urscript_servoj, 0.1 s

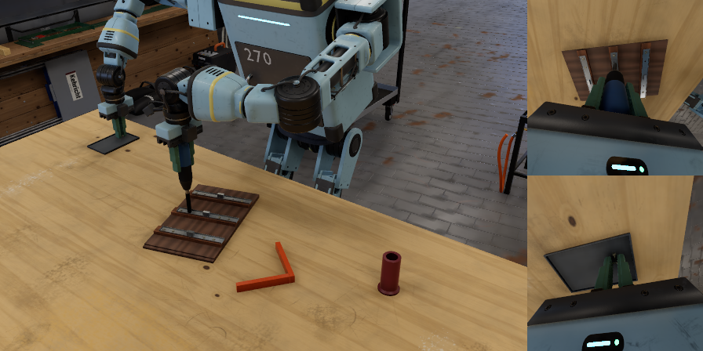R joints 18 98 -54 105 -96 36 104, 236 -571 18, 0 0 -100, -100 1 0, 10. L joints 93 9 -86 90 76 -91 -10, 442 -25 166, 0 -1 -100, -100 0 0, 35. Torso joints 472. Base. Camera 1262 930 836, -66 -56 -50, -63 78 -3
servoj([0.3165, 1.7165, -0.9470, 1.8296, -1.6747, 0.6236, 1.8184]) # right
rq_move(231) # right
servoj([1.6306, 0.1584, -1.5008, 1.5768, 1.3239, -1.5929, -0.1658]) # left
rq_move(173) # left
set_torso([0.472])
set_base([0.000, 0.000, 0.0000])

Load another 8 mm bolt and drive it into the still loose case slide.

servoj([0.3150, 1.7098, -0.9457, 1.8254, -1.6819, 0.6260, 1.8232]) # right
rq_move(238) # right
servoj([1.6316, 0.1583, -1.4999, 1.5779, 1.3247, -1.5944, -0.1649]) # left
rq_move(254) # left
